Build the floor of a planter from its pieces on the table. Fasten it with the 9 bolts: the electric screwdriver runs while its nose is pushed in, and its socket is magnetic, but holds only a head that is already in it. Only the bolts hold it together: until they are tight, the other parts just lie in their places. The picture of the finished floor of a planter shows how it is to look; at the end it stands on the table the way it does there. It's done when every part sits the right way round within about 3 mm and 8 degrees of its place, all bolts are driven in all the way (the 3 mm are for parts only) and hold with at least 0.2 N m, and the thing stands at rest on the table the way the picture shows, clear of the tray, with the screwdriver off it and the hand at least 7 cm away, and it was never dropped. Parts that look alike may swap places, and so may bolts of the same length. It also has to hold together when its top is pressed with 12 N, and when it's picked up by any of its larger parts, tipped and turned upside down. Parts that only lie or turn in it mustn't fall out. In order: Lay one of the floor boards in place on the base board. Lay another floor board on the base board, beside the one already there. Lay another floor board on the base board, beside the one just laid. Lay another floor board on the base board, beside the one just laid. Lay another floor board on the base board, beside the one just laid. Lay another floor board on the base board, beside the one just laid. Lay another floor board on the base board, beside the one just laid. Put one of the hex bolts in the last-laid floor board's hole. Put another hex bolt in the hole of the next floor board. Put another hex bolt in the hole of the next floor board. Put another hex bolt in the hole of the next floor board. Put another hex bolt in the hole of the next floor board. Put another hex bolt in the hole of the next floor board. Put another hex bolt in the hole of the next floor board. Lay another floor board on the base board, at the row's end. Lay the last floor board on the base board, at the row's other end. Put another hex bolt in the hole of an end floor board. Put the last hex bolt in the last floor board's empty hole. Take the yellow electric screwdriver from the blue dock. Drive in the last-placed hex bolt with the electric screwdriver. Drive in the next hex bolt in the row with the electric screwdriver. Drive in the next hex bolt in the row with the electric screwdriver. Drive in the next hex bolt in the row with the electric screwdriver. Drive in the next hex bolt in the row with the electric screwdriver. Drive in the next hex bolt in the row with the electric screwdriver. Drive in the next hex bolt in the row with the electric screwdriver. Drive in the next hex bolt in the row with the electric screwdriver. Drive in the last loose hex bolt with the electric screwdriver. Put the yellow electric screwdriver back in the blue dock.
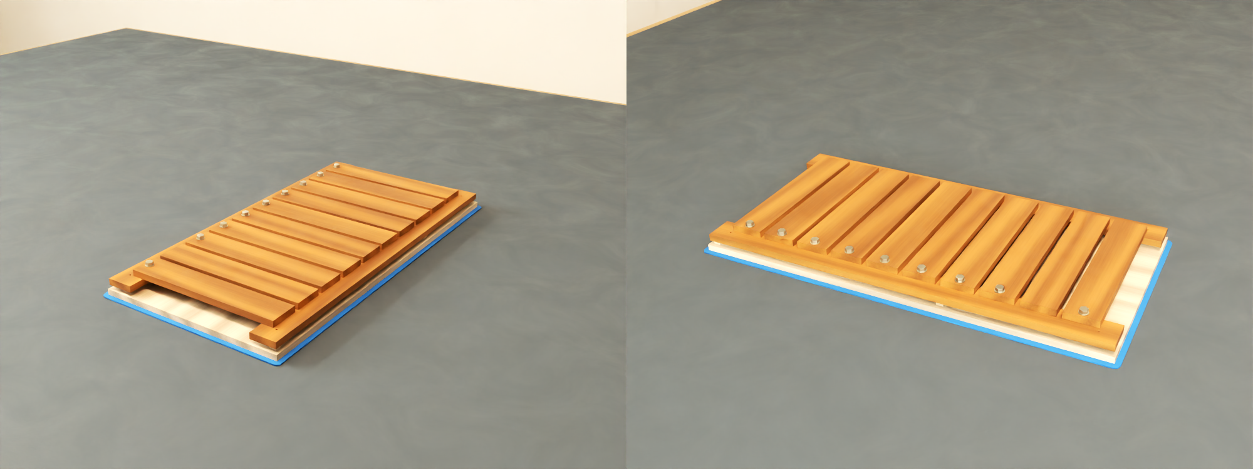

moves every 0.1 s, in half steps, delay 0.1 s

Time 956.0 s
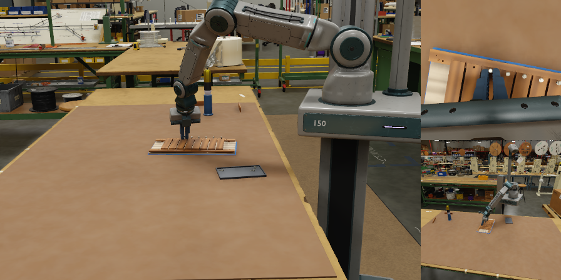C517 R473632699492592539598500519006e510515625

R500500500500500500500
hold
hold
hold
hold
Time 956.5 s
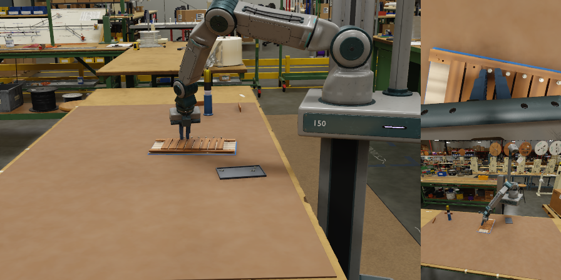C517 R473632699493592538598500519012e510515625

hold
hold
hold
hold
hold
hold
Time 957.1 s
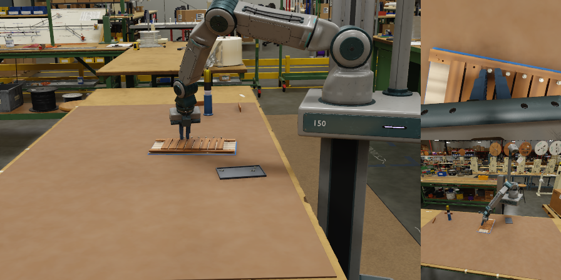C517 R473632699493592538598500519012e510515625

hold
hold
hold
hold
hold
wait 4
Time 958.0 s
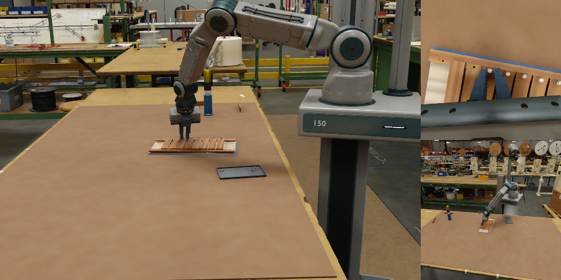C517 R473632699493592538598500519012e510515625

hold
hold
hold
hold
hold
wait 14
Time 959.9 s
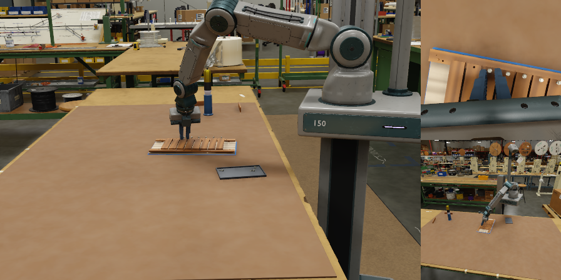C517 R473632699493592538598500519012e510515625

hold
hold
hold
hold
hold
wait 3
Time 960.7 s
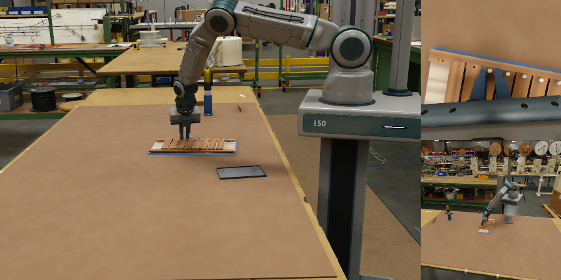C517 R473632699493592538598500519012e510515625

hold
hold
hold
hold
hold
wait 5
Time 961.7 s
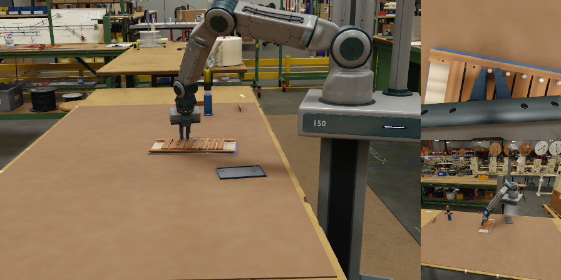C517 R473632699493592538598500519012e510515625

hold
hold
hold
hold
hold
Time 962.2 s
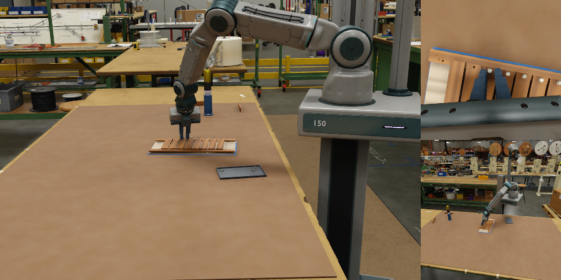C517 R473632699493592538598500519012e510515625

hold
hold
hold
hold
hold
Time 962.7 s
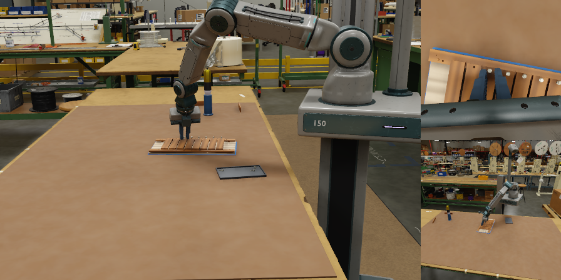C517 R473632699493592538598500519012e510515625

hold
hold
hold
hold
hold
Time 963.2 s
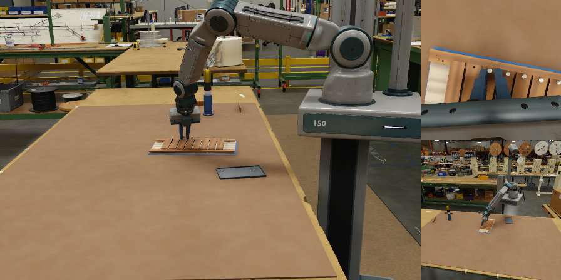C517 R473632699493592538598500519012e510515625

hold
hold
hold
hold
hold
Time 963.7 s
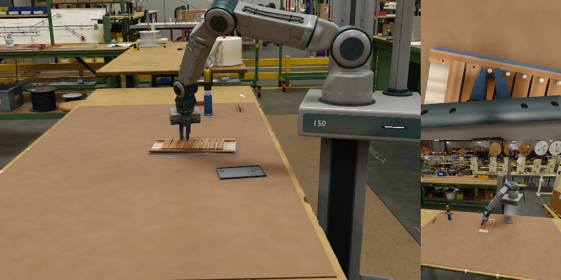C517 R473632699493592538598500519012e510515625

hold
hold
hold
hold
hold
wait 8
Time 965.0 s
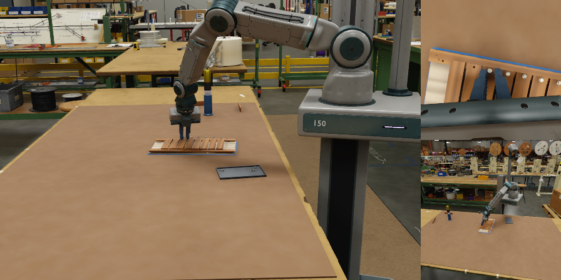C517 R473632699493592538598500519012e510515625

hold
hold
hold
hold
hold
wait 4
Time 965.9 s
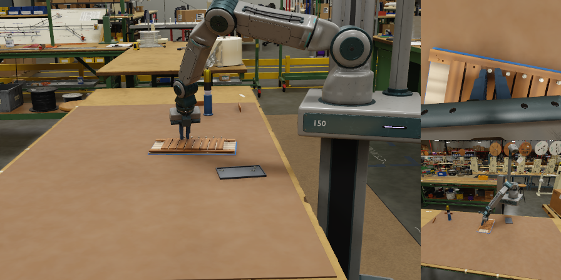C517 R473632699493592538598500519012e510515625

hold
hold
hold
hold
hold
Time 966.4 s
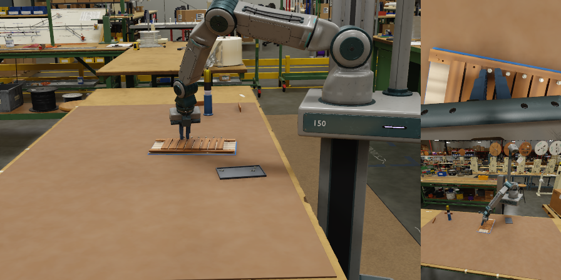C517 R473632699493592538598500519012e510515625

hold
hold
hold
hold
hold
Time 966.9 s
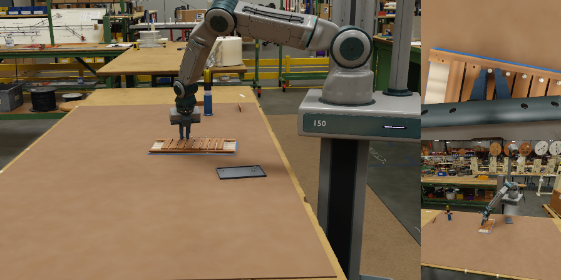C517 R473632699493592538598500519012e510515625

hold
hold
hold
hold
hold
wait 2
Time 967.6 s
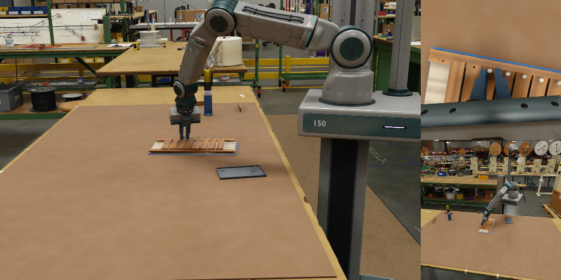C517 R473632699493592538598500519012e510515625

hold
hold
hold
hold
hold
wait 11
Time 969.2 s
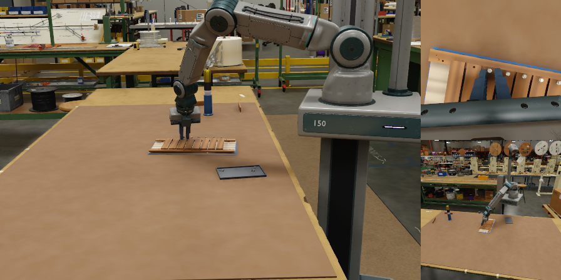C517 R473632699493592538598500519012e510515625

R500496498
R503482495499498498500
R511470486496490489506
R534472461492474471500
R555484435488458454500
